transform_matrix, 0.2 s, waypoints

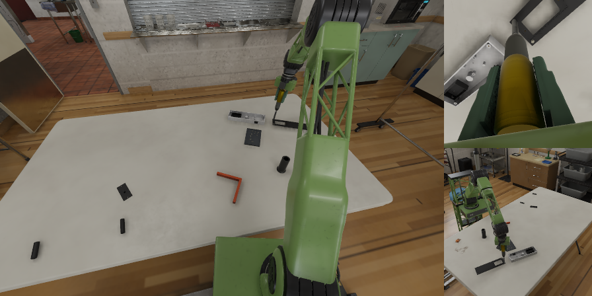R 956 -130 161, -11 10 -99, -62 -78 -1, 35. Base. Head 2 48. Camera 19 197 746, 67 2 -74, 3 -100 0
matrix: 0.775 -0.624 -0.105 0.956 -0.616 -0.782 0.097 -0.130 -0.142 -0.010 -0.990 0.161; gripper: 0.035
base: 0.000 0.000 0.000
head: 0.034 0.836

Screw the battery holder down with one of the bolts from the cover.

matrix: 0.781 -0.616 -0.106 0.956 -0.609 -0.788 0.094 -0.130 -0.141 -0.008 -0.990 0.168; gripper: 0.001
base: 0.000 0.000 -0.001
